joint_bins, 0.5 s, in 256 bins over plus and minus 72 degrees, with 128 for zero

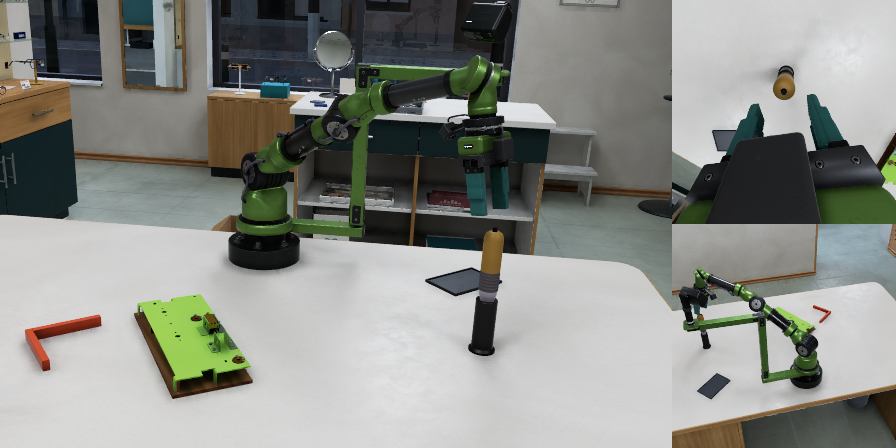R joints -44 55 42 23 -75 116 -32, 368 477 272, 13 16 -98, 79 -61 0, 56. Camera 1586 345 612, -95 -10 -31, -12 99 4

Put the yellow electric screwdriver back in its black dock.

done
